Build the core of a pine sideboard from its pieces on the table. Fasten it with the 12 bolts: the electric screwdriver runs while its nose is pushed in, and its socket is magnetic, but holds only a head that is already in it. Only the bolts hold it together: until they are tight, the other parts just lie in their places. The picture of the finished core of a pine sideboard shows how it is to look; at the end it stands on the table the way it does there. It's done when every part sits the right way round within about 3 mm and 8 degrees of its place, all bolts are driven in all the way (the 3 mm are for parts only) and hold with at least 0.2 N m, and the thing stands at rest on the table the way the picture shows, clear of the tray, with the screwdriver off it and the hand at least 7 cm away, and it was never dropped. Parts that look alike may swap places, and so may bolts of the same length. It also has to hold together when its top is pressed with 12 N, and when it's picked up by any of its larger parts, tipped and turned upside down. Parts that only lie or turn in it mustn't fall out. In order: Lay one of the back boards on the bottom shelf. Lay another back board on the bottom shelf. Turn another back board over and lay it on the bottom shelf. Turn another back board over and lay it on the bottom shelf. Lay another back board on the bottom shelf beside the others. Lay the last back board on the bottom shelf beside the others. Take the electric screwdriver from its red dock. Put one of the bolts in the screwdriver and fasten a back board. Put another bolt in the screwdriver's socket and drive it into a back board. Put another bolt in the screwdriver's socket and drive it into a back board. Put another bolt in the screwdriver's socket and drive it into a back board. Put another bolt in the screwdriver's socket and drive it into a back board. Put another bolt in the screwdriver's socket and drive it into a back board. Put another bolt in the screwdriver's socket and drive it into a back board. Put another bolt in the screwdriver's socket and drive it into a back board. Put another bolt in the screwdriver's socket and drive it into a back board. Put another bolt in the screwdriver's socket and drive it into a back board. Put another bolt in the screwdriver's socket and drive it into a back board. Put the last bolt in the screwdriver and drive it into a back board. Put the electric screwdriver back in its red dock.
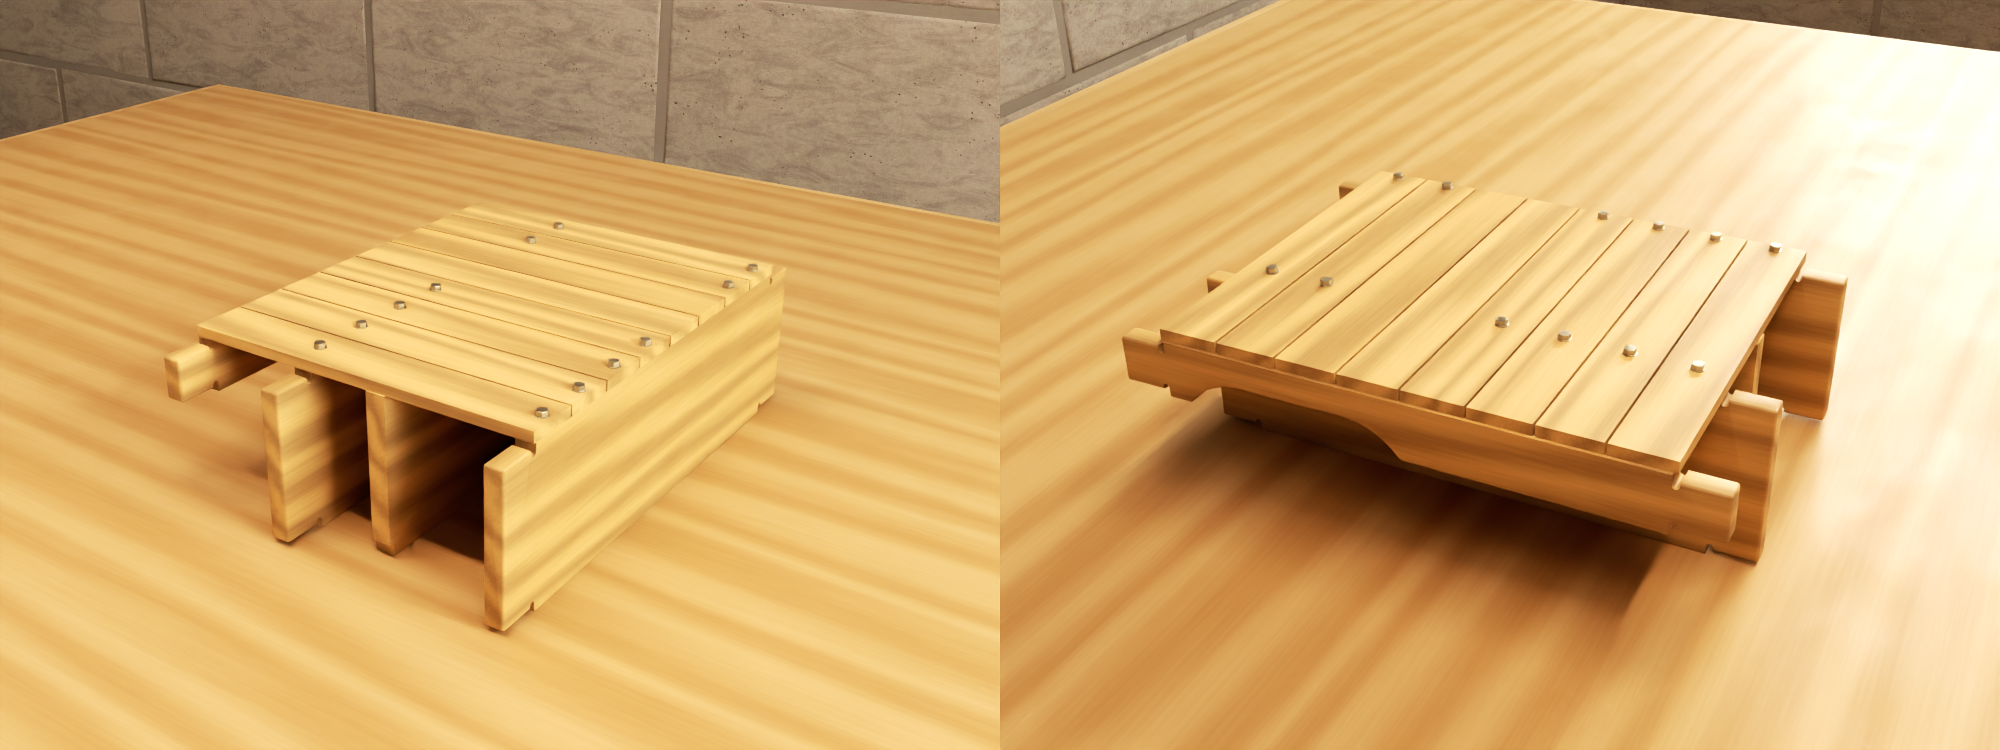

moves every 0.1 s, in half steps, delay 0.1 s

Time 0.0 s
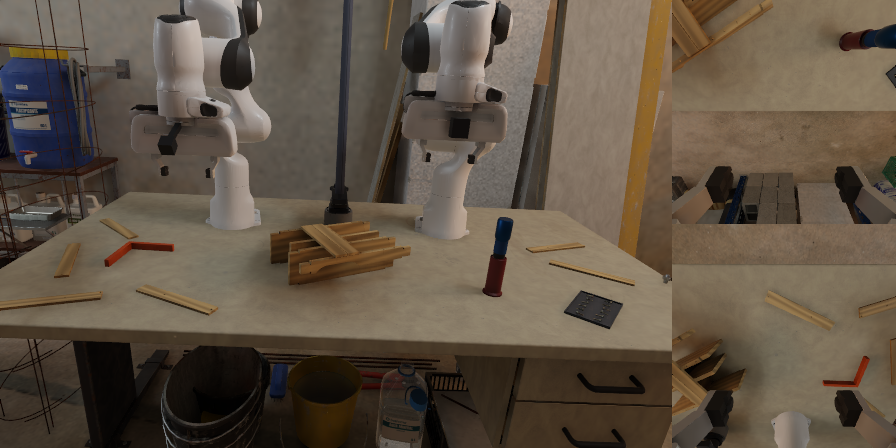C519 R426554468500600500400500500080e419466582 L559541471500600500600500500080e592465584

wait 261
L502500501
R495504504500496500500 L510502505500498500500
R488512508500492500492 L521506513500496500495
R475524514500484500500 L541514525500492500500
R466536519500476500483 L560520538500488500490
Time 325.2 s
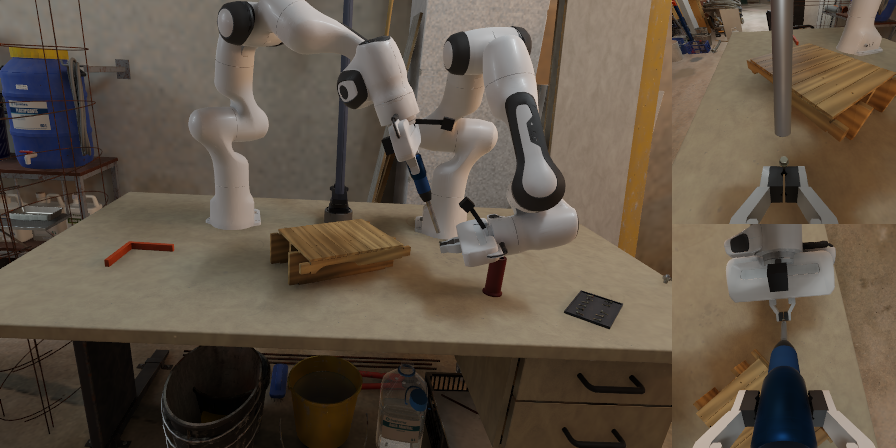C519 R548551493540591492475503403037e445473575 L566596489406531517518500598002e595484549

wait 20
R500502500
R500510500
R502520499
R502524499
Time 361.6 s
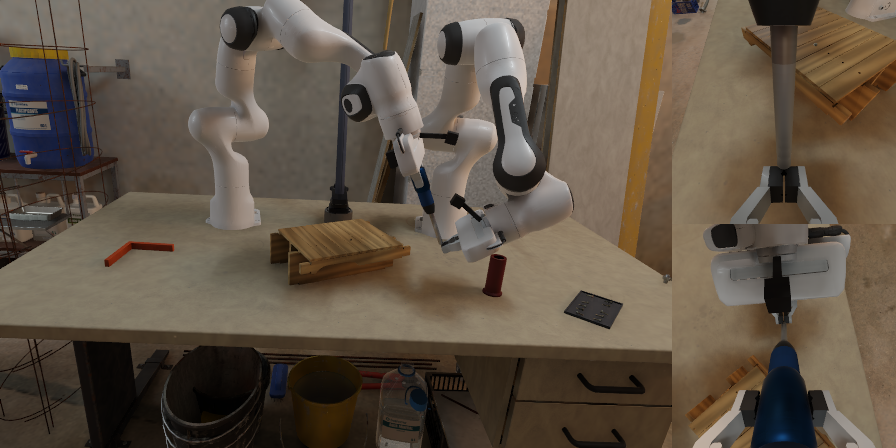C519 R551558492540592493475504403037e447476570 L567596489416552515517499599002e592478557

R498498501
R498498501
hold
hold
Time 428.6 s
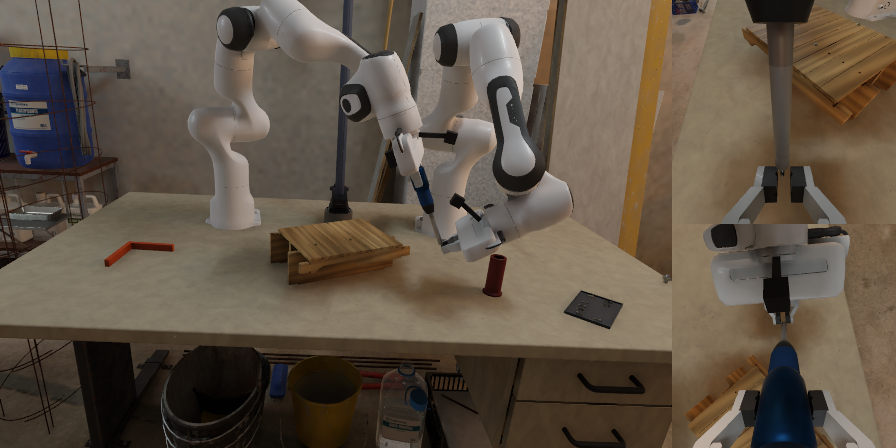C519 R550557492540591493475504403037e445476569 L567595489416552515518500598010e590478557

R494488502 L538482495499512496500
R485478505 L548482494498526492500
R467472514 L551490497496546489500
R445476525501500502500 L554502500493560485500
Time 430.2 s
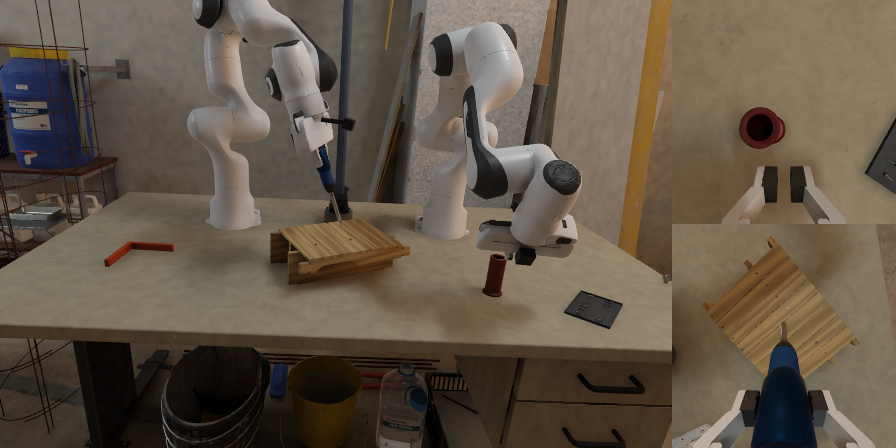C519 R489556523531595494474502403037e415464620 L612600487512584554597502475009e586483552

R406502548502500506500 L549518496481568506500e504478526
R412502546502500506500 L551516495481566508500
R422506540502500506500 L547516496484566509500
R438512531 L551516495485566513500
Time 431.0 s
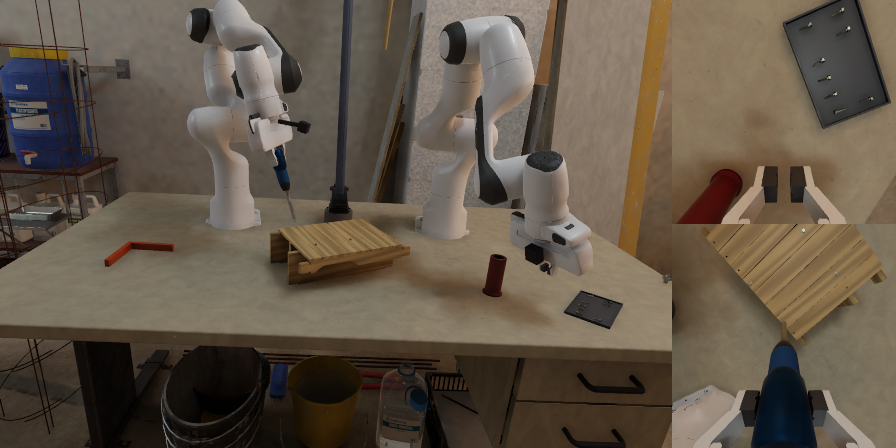C519 R465560536527596495474502403037e405473641 L633608485528595511533502405009e595477558

R500498500 L547520496495564518500
L547522496498566520500
L547524496500564519500
L545524497501564518500
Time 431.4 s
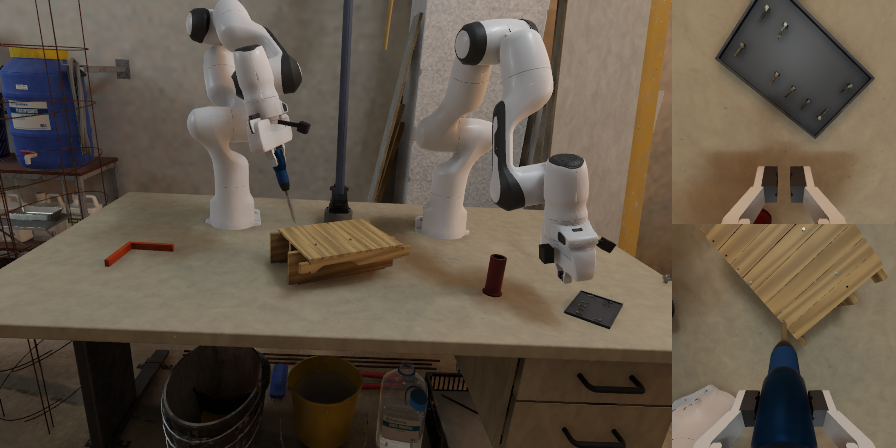C519 R465560536527596495474502403037e405473641 L643612484517598499484502401009e606478557

L543526497504564520500
L541526498505562517500
L531528499507554515500
L522524497506544513500
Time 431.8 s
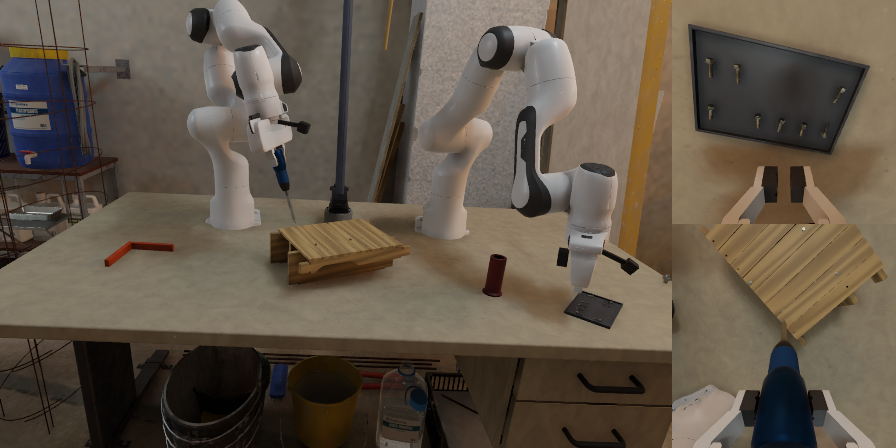C519 R465560536527596495474502403037e405473641 L651618483504600498441501419009e620482556

L513520500505530509500
L506512500502518506500
L500506500
L502502501500500500500
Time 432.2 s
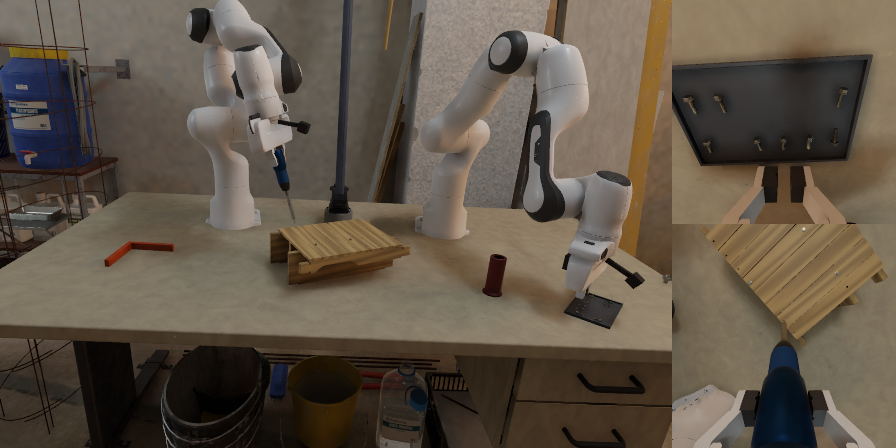C519 R465560536527596495474502403037e405473641 L653621483500600500429500429009e625485555

L500500500
hold
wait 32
R500500500
R502504499 L500506500
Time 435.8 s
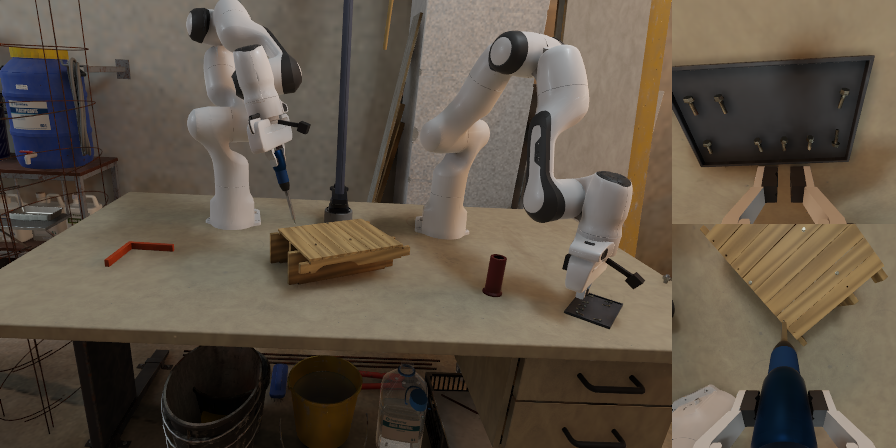C519 R465560536527596495474502403037e405473641 L653621483500600500429500429009e625485555

R502508499 L498512501
R502508499 L499518502
R500508500 L500518500
R501508502 L500518500
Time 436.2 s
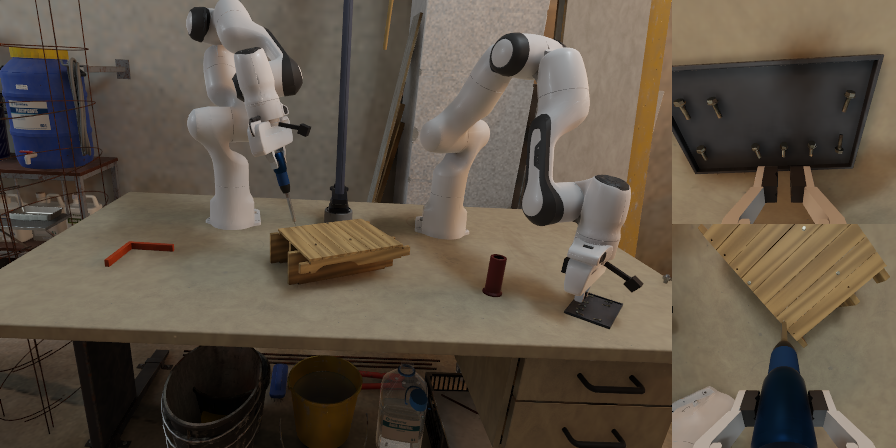C519 R465562536527596495474502403037e405472640 L653624483500600501429500429009e625487554

R501506502 L498512501
R498502501 L500508500
R496502499 L500508500
R494500500 L500506500
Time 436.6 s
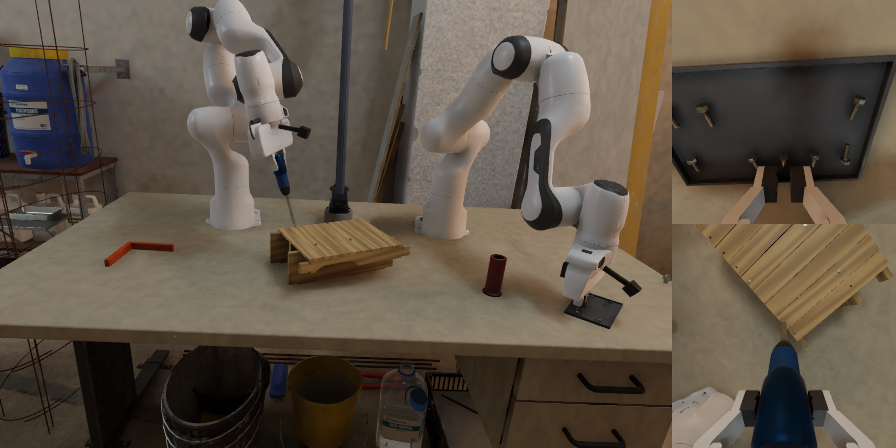C519 R465563536527596495474502403037e405472639 L653626483500600500429500429009e626488552

R496498501501500502500 L500504500
R506496498500500508500
R518496497503500516500
R528496496505500522500 L500502500
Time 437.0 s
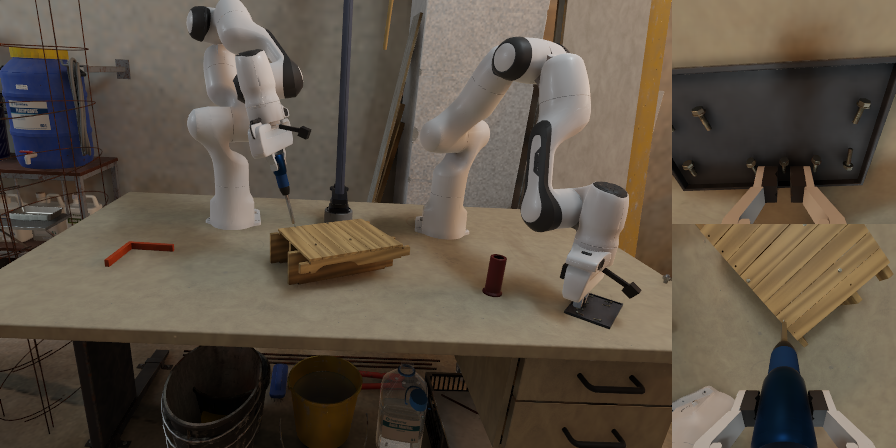C519 R466562535523597496474502403037e407471638 L653627483500600500429500429009e626488552

R536496495504500526500
R538498493504500526500
R536498493503500524500 L500500500500500500491
R527500494503498518500
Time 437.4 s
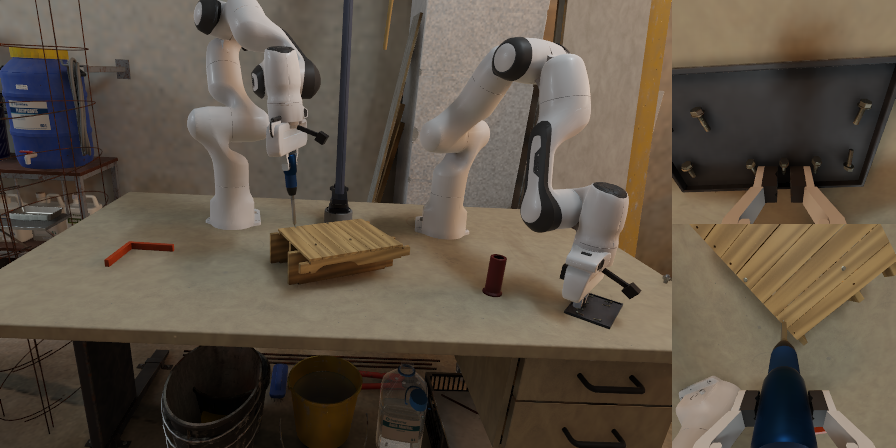C519 R474562534505600499473500404037e415467631 L653627483500600500429500429005e626488552

R518500497502498512500
hold
hold
R500498500
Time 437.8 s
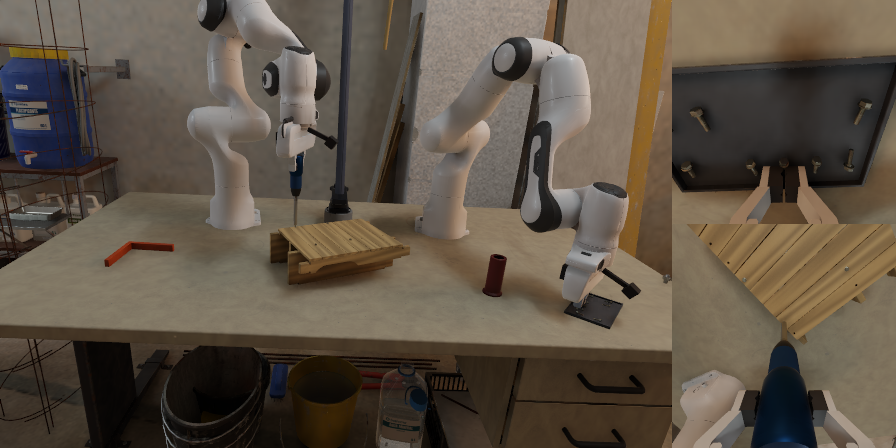C519 R476562534499600500474500403037e417466628 L653627483500600500429500429002e626488552

hold
hold
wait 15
R500502500 L498492501
R500506500 L498480501
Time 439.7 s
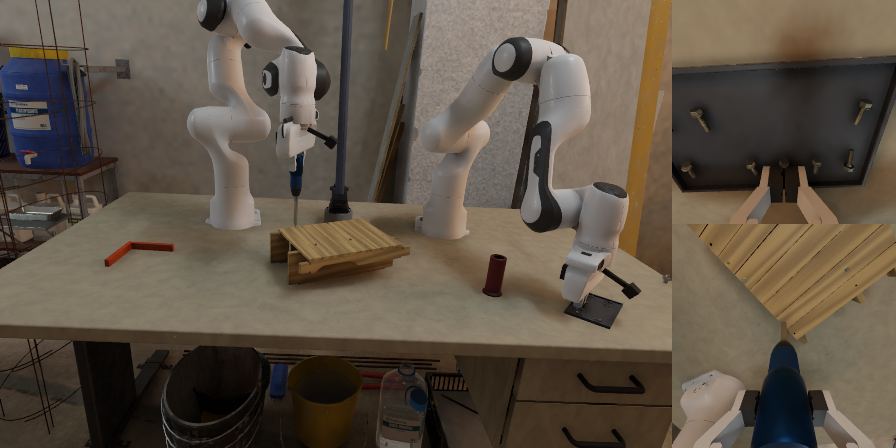C519 R476562534499600500474500403037e417466628 L653627483500600501429500429002e626488552

R500508500 L498466499497488497500
R500508500 L496458499494472494500e462472514
R500510500 L485452498492456488500
R500512500 L475450501490444482500
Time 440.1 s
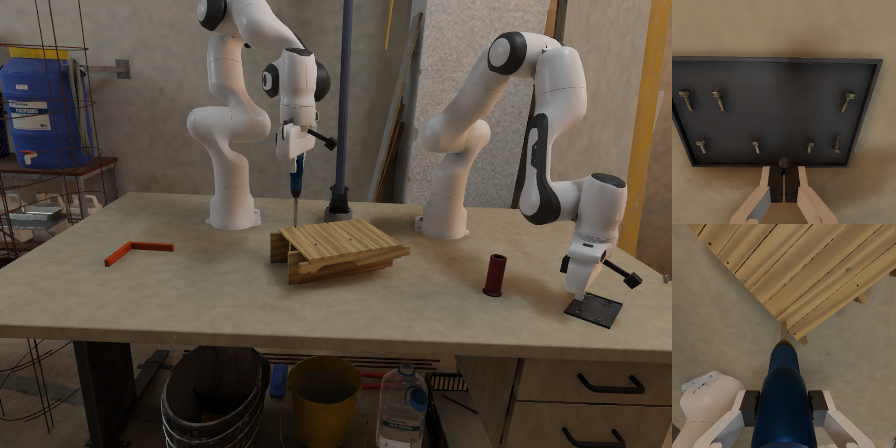C519 R476563534499600500474500403037e418466627 L652619483503600497440500420002e619482555

L467452502492438480500
L463456501494438479500
R500508500 L457462503497438478500
L453466504499436477500
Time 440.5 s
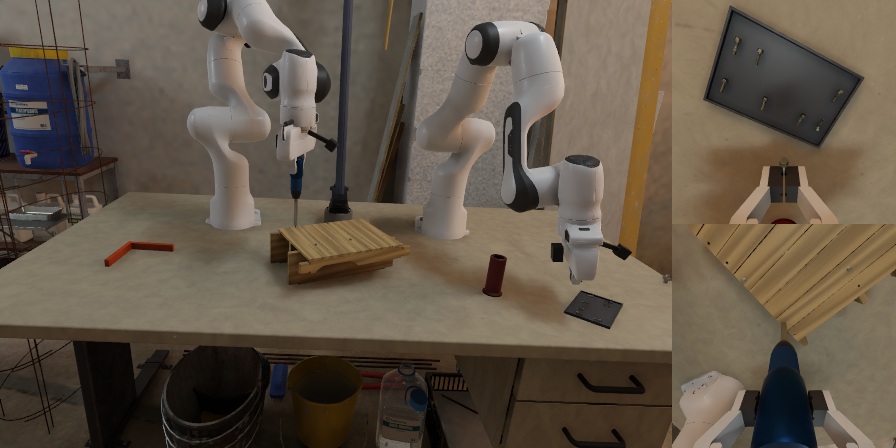C519 R476564534499600500474500403037e418466626 L645610484519598497483500401002e604477559

L451470504503436476500
L449472503506438477500
L447474506508438477500
R498508501 L445476506510436478500
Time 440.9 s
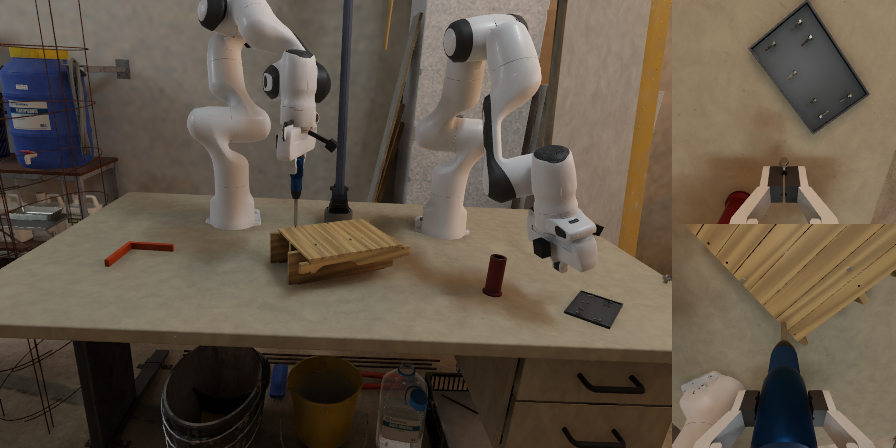C519 R476564534499600500474500403037e418466626 L634603485533594511531501405002e593475561

L444476507513436479500
R500508500 L444478507515438481500
R500508500 L442480507516438485500
L441482505519436486500
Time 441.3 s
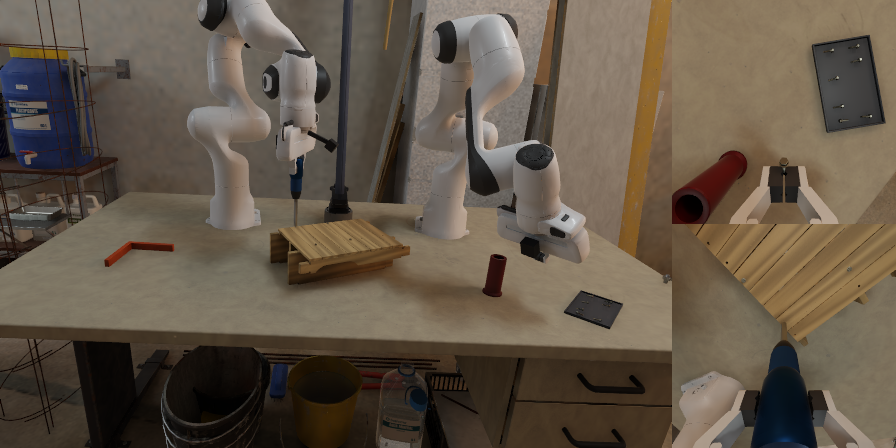C519 R476564534499600500474500403037e418466626 L623598487535587535571500429002e587477559

L439484506521436487500
L439484506522436491500
R500508500 L439484506523436493500
R500510500 L441486505524436495500
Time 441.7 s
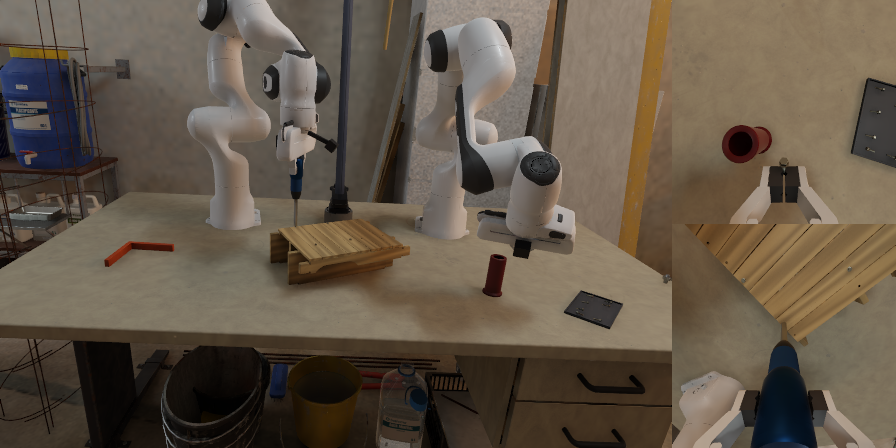C519 R476564534499600500474500403037e418466626 L610594488519578560595500470002e583484552

L437488507525436499500e493536464
R498508501 L437488505524434503500
L436488503525434505500
L439490504523434508500
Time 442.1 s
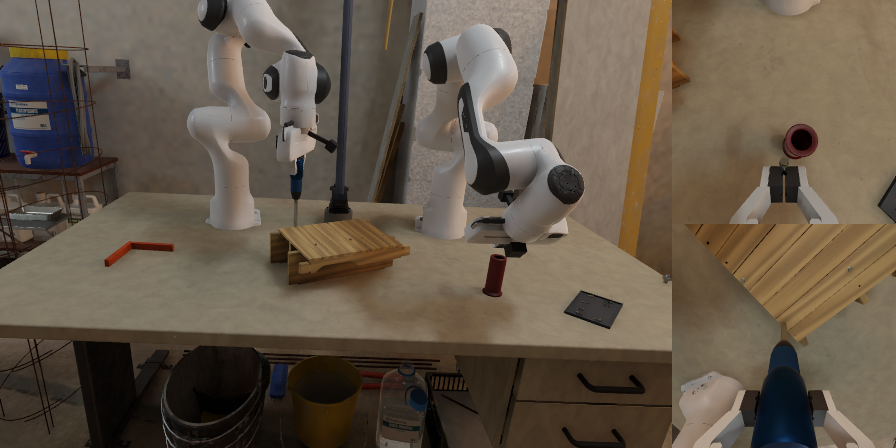C519 R476564534499600500474500403037e418466626 L596591489487567573598500518002e583489546

R500508500 L435492505522436510500
L436492503521436513500
L435494501517434516500
R498510501 L437498500515434516500
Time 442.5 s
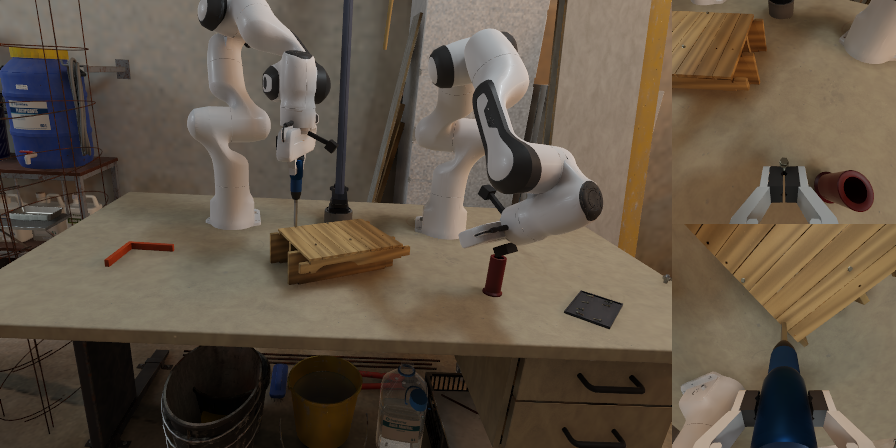C519 R476564534499600500474500403037e418466626 L582590490449553568580499560002e586489545

L437504500514434519500
L439510500512434519500e503482518
L451518498508438519500
L466528498507446515500
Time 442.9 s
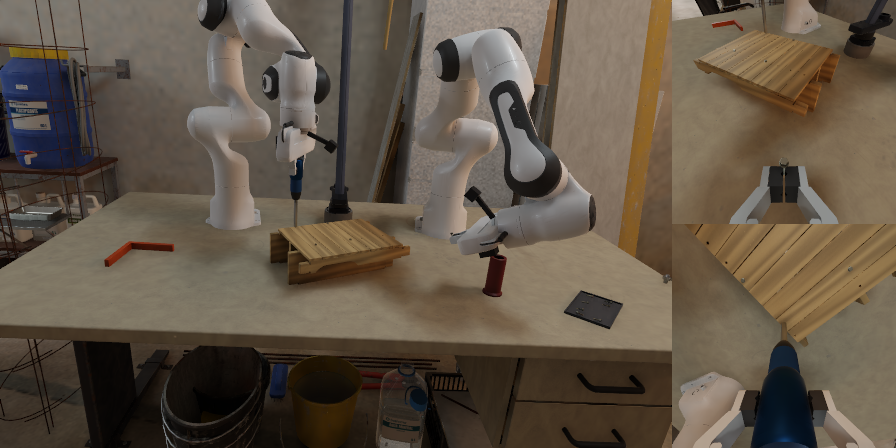C519 R476564534499600500474500403037e418466626 L569591490417539540543500590002e588485549

L482528497504460511500
L493522498502474508500
R500508500 L499512498501486504500
hold
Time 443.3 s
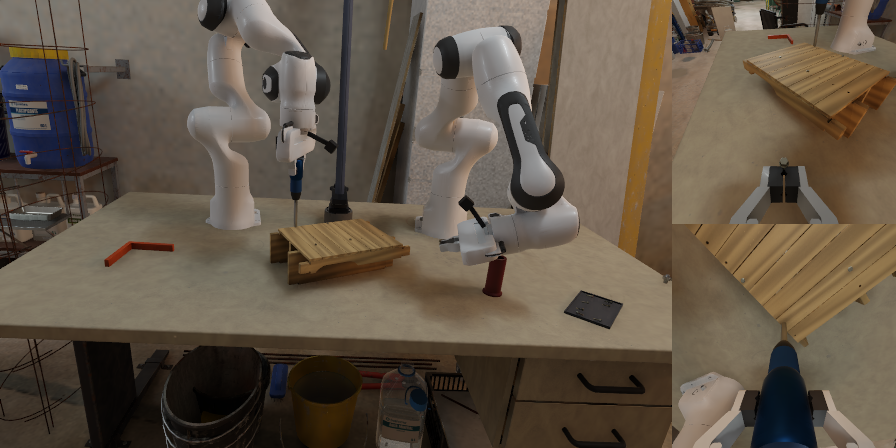C519 R476565534499600500474500403037e418466626 L566596489407531518518499598002e589485549

hold
L501500502500500500500
hold
R500510500
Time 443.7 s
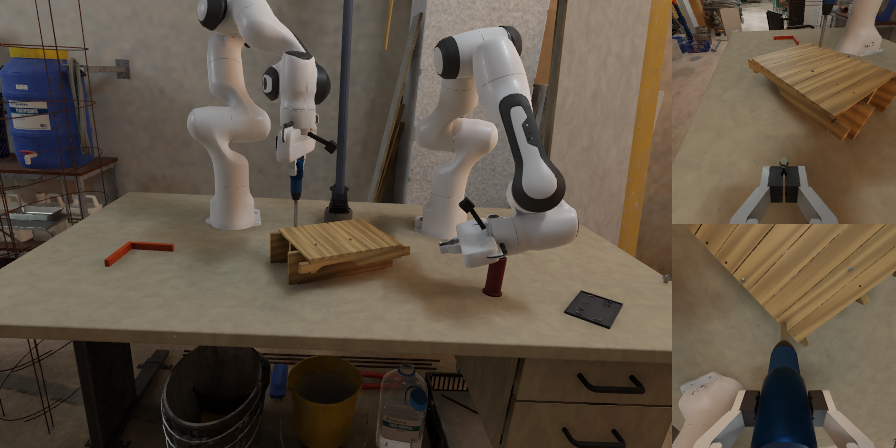C519 R476565534499600500474500403037e418466626 L566596490406531517517500598002e589485549

hold
R498508501
hold
hold
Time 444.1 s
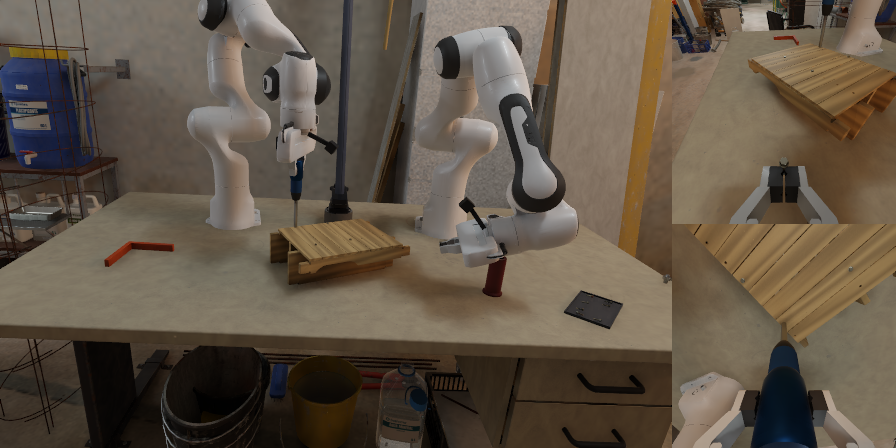C519 R476565534499600500474500403037e418466626 L566596490406531517517500598002e589485549

hold
hold
hold
hold
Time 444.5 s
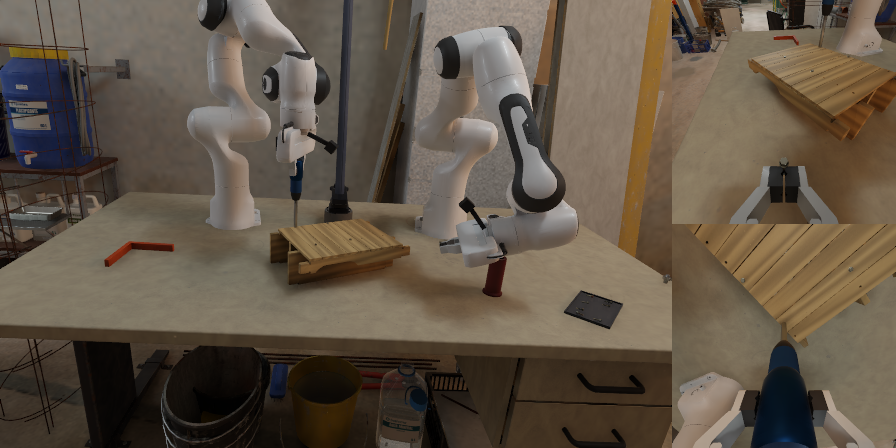C519 R476565534499600500474500403037e418466626 L566596490406531517517500598002e589485549

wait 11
R498502492504500499500
R495496485510500497500
R491500471521502494500
R488506460529502493500
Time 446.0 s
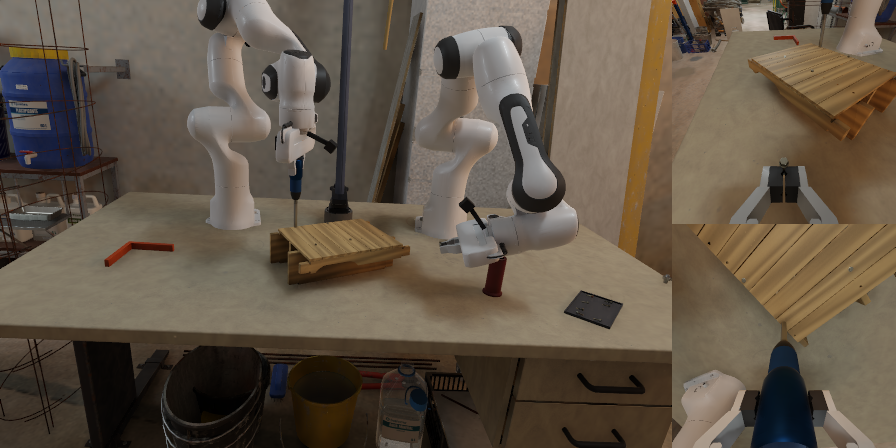C519 R476564532501600506475506403037e419464620 L566596490406531517517500598002e589485549

R485510450534500489500
R485512452533500490500
R488512460527502492500
R492508467519502494500
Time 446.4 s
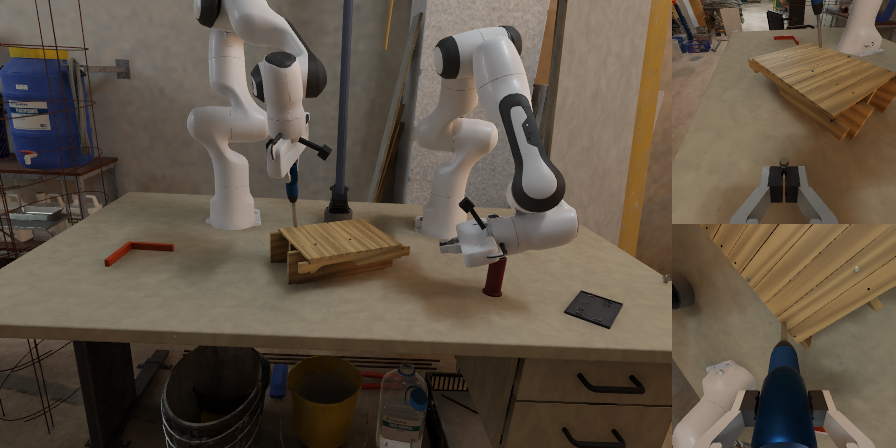C519 R473566522508594532476533409037e423463600 L566596490406531517517500599002e589485549

R496496480510500497500
R500480492
R513464496495500497500
R532456488493502496500
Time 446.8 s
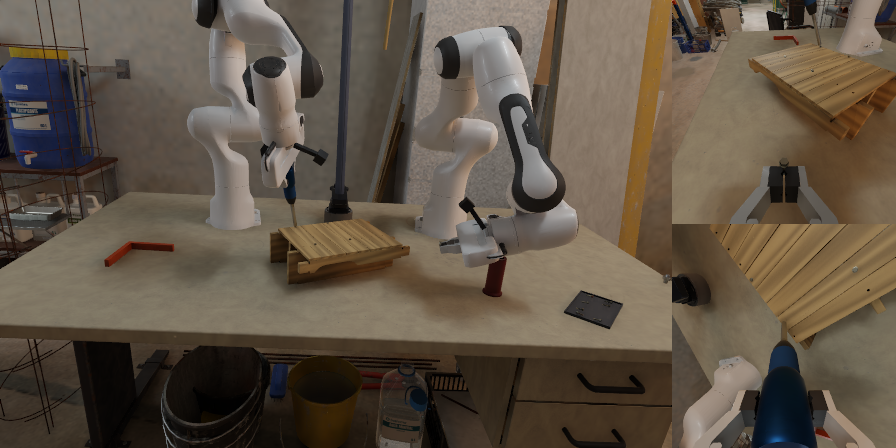C519 R473564518510592538476539411037e423463598 L566596490406531517517500598002e589485549

R560460477489502493500
R583470470486502490500
R595480469484502490500
R598484466482504489500
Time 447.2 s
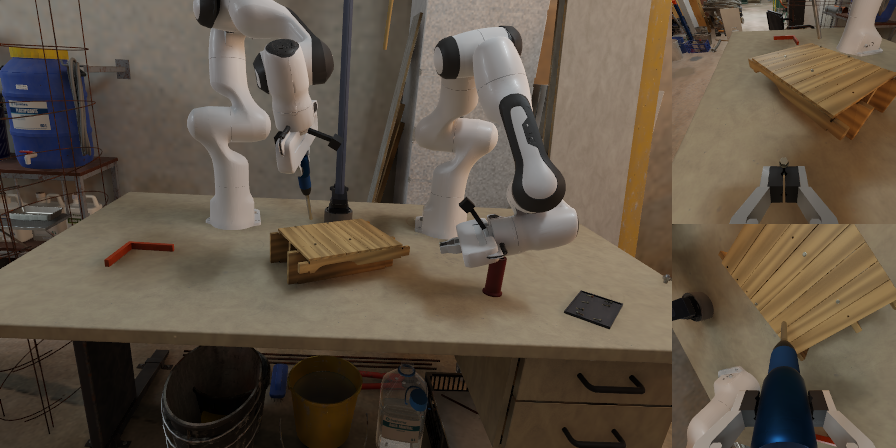C519 R487557513515594530477533408037e426463595 L566596490406531517517500598002e589485549

R600488465484504488500
R598488466484504488500
R597488468481502487500
R597488468481502487500
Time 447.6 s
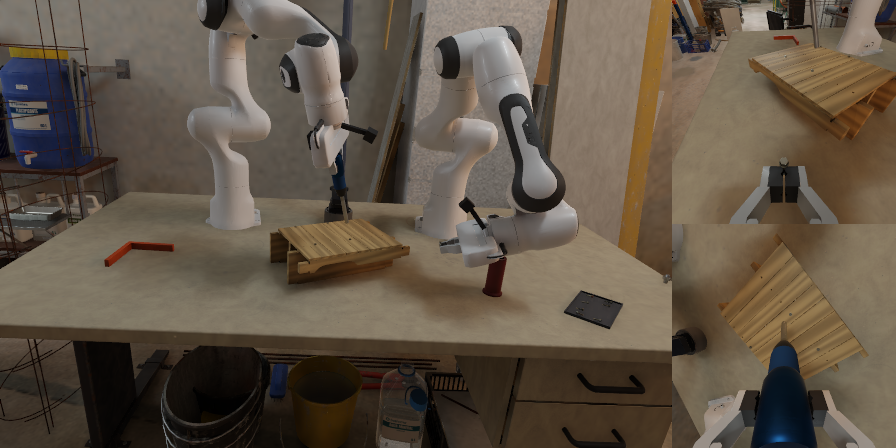C519 R508554506523596518477523406037e430465588 L566596490406531517517500598002e589485549

R598488466483504486500
R598486466483504486500
R598486466481502487500
R598488466482502489500
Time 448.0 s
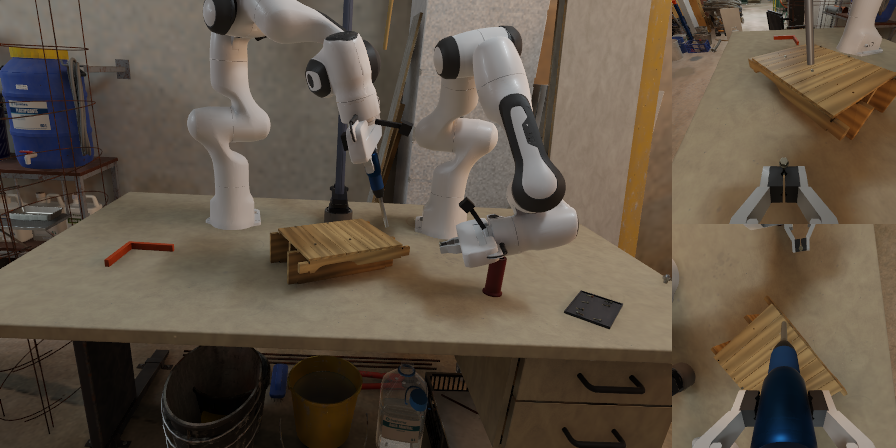C519 R529551499532595505476513404037e436469580 L566596490406531517517500598002e589485549

R587492469484504488500
R573496473486504490500
R549504481489502493500
R526512490494500495500
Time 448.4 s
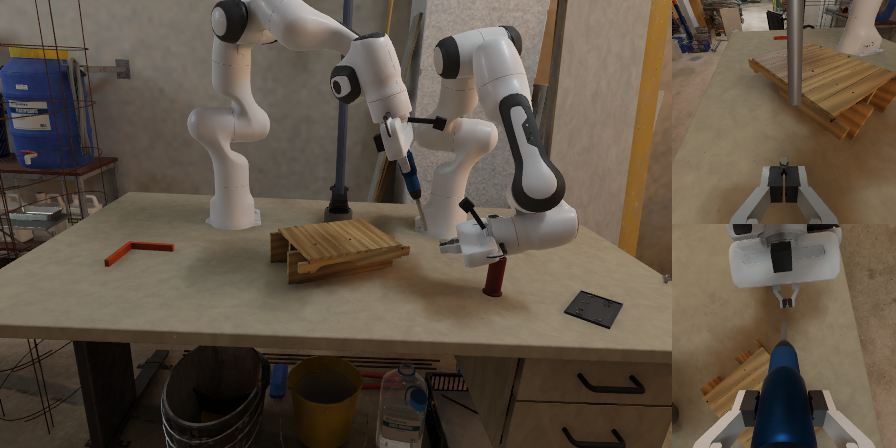C519 R546550493538592495475505403037e443473573 L566596490406531517517500598002e589485549

R509510495496500495500
hold
R500498500
hold
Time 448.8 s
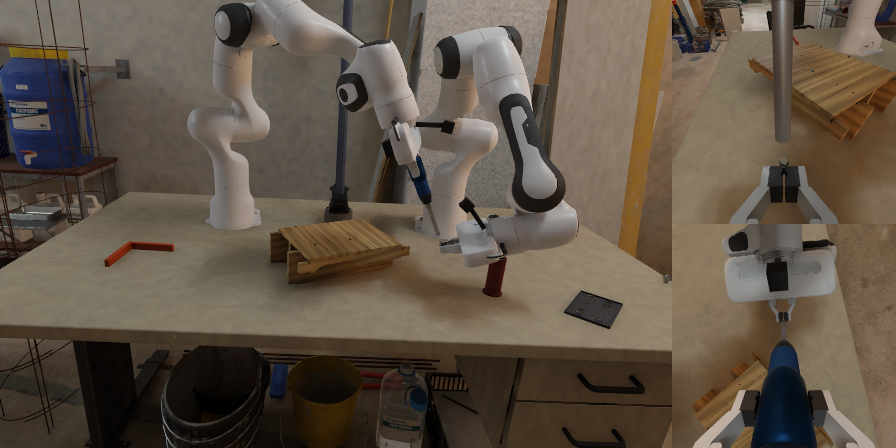C519 R548552493540591493475503403037e443474572 L566596490406531517517500598002e589485549

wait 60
R500502500
R500510500
R500518500
R502520499
